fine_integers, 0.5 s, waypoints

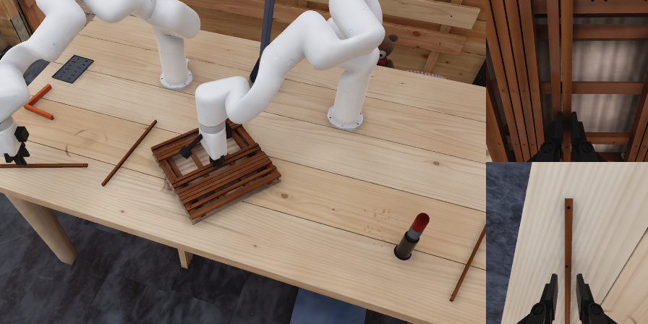R 613 -613 60, 0 0 -100, -94 -33 0, 26. L 431 -19 67, 1 1 -100, -65 -76 -2, 10. Camera 1209 348 1122, -59 -21 -78, -32 95 -1
61299,-61334,5972,25636,-18127,39,2576,43082,-1925,6700,-29286,10926,-109,1030

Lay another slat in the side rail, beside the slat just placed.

61297,-61344,5980,25634,-18127,39,2576,43083,-1925,6705,-29285,10928,-113,2530
